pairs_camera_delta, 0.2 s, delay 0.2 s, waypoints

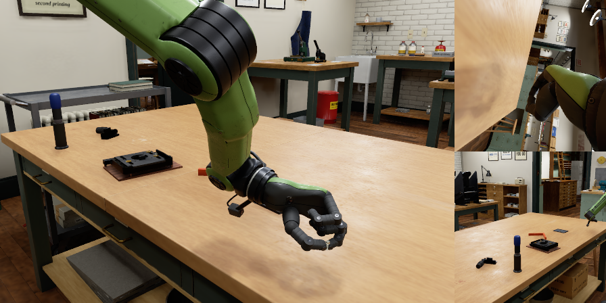R 155 151 582, 25 67 -70, 97 -18 18, 0, tips 17 41 106, 19 54 108, 6 44 71, -10 41 63. Base. Camera 389, -1 -96 -29

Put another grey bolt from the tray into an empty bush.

position x=+0 y=-9 z=+16 rotation rx=+0.1 ry=-1.4 rz=+0.2 thumb thumb_x=+0 thumb_y=+1 thumb_z=+0 index index_x=+0 index_y=-1 index_z=+0 middle middle_x=+0 middle_y=+0 middle_z=+0 ring ring_x=+0 ring_y=+0 ring_z=+0
